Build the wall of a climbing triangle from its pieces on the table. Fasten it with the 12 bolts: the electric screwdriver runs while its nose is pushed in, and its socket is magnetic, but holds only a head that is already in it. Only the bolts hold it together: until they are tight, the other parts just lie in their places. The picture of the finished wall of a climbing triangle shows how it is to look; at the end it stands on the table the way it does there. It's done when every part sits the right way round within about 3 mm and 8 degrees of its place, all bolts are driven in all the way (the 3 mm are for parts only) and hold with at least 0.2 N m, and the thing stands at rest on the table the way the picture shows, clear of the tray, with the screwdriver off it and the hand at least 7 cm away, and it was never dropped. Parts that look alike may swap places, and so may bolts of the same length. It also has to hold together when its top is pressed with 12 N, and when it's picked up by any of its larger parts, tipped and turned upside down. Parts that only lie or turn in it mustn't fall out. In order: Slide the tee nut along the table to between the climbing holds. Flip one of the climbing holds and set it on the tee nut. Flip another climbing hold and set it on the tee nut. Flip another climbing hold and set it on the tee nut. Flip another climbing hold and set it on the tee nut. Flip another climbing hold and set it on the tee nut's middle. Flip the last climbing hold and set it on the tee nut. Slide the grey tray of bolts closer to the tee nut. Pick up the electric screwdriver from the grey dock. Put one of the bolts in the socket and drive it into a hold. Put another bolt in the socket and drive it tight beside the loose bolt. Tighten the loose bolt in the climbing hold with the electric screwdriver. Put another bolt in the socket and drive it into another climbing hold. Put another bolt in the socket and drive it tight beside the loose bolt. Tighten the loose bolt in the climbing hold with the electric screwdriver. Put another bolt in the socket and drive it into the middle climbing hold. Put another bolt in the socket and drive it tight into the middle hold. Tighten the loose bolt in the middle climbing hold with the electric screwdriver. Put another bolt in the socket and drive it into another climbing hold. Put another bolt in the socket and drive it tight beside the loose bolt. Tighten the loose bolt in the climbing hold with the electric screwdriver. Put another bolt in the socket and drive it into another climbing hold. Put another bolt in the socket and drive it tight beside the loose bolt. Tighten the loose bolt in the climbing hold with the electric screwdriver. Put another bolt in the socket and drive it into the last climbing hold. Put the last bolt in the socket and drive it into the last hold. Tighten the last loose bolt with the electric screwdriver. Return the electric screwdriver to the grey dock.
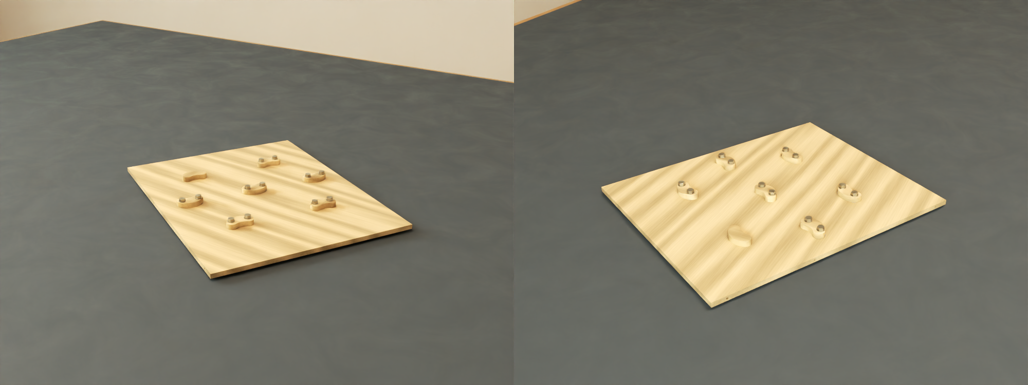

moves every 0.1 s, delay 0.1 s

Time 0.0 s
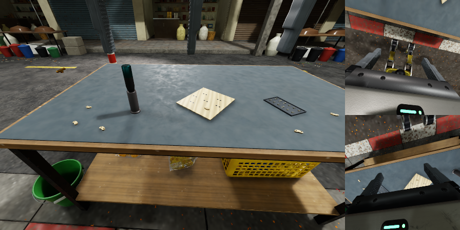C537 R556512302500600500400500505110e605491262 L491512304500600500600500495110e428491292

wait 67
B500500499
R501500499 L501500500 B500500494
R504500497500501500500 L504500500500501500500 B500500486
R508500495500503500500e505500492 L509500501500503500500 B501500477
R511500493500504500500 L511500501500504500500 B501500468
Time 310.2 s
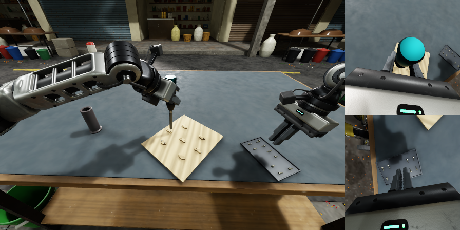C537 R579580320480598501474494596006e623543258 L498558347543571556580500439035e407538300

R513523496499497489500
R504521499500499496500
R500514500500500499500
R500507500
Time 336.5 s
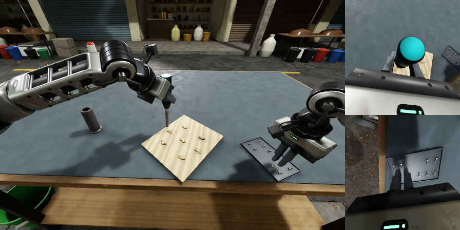C537 R578590310500600500462501592009e623549255 L495558350543571556580500439035e405538299

hold
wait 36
R500502500500502500500
R499504500500504500500
R499505499500504500500
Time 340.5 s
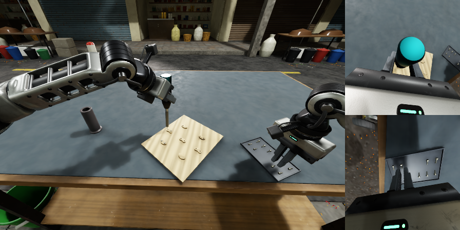C537 R578591310500600500463500593009e623549255 L495558350543571556580500439035e405538299

R500505499500504500500
R501506500
R501506500
R500505500
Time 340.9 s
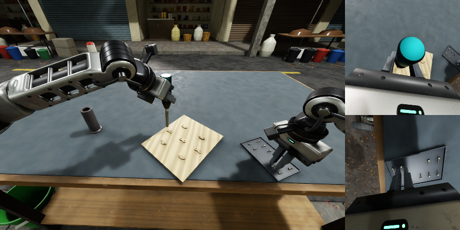C537 R578593310500600499468501595009e623550255 L495558350543571556580500439035e405538299

R500505499
R500505500
R500506500
R500500500500500500500
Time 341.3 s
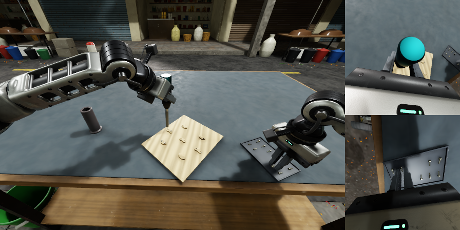C537 R578594310500600500468500595008e623550255 L495558350543571556580500439035e405538299

hold
hold
hold
hold
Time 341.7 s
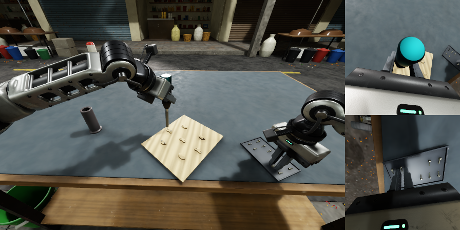C537 R578594310500600500468500595009e623550254 L495558350543571556580500439035e404538299

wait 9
R500500500500500500497
R500500499 L501500500
R500500499500500500497 L502502500
L501504500
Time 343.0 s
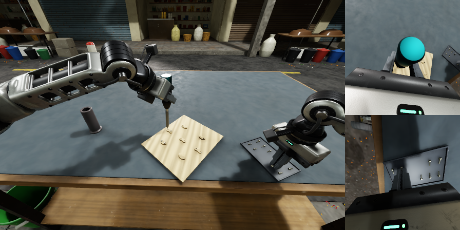C537 R578594310500600500468500595002e623550254 L495558351543571556580500439035e405538299

L500505500
R500500500500500500508
hold
L500499500
